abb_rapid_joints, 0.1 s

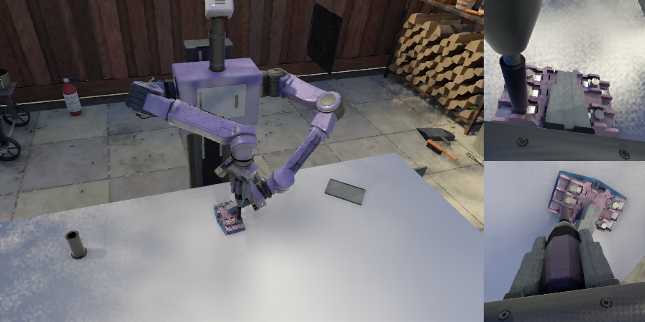R joints 119 16 63 82 -32 -94 -42, 532 -40 167, 0 -1 -100, -81 -59 0, 34. L joints 98 29 52 96 32 -27 64, 493 -60 50, 4 -91 -41, -100 -5 0, 0. Torso joints 650. Base. Camera 1320 -309 958, -74 25 -62, 29 96 4
T_ROB_R: MoveAbsJ [118.7,15.8,63.4,81.8,-31.5,-93.6,-41.9], vmax, fine, tool0;
T_ROB_R: g_MoveTo 34.0;
T_ROB_L: MoveAbsJ [97.9,28.8,52.0,96.2,31.7,-26.7,64.3], vmax, fine, tool0;
T_ROB_L: g_MoveTo 0.0;
Set_torso [650.3];
Set_base [0.0,0.0,0.0];

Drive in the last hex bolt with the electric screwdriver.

T_ROB_R: MoveAbsJ [118.4,15.9,63.2,82.0,-31.8,-93.1,-41.9], vmax, fine, tool0;
T_ROB_R: g_MoveTo 0.0;
T_ROB_L: MoveAbsJ [97.8,28.7,52.0,96.1,31.7,-26.7,64.4], vmax, fine, tool0;
